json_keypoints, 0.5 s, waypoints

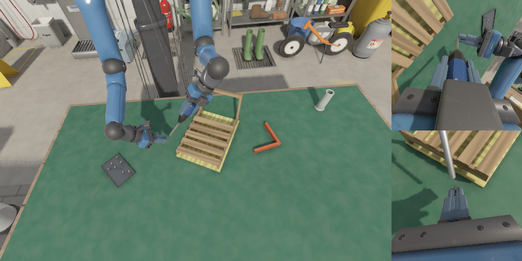R 494 -125 71, 0 72 -69, 100 0 1, 2. L 494 1 208, -1 -61 -79, 0 -79 61, 34. Base. Camera 1006 -95 802, -56 14 -81, 33 94 -6
{"right": {"points": [493.9, -211.5, 153.5, 483.2, -124.7, 70.6, 505.3, -124.6, 70.7]}, "left": {"points": [495.3, 74.3, 303.5, 493.6, -20.0, 224.5, 493.8, 22.9, 191.8]}, "base": [0.0, 0.0, 0.000]}

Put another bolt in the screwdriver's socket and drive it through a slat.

{"right": {"points": [480.2, -225.9, 140.7, 468.0, -138.4, 58.6, 492.6, -138.4, 58.5]}, "left": {"points": [487.4, 64.0, 289.7, 484.9, -29.7, 211.6, 484.9, 4.1, 183.5]}, "base": [-0.1, -0.1, 0.000]}
